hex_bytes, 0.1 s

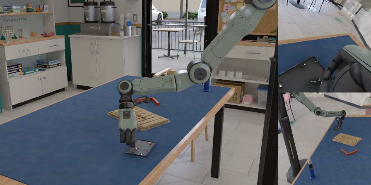R -34 616 1263, 5 100 0, 1 0 -100, 0, tips 22 43 129, 24 70 131, 8 53 89, -13 48 79. Base. Camera 637, 0 28 96, 100 1 0

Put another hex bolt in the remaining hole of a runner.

83D7F4829800800800FFF800800800800800800800800800800800800800800800
